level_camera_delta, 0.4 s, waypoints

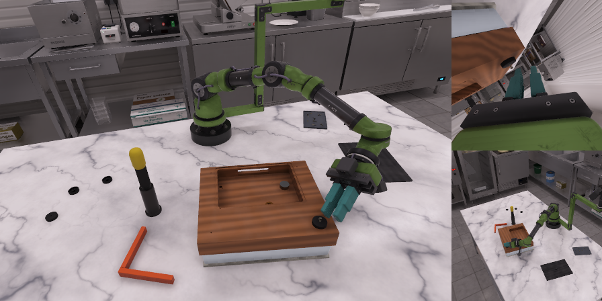R 205 447 384, -60 42 -68, 57 -37 -73, 18. Camera 592, -3 58 81, 100 5 0

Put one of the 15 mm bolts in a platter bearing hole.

R505501499498525457500
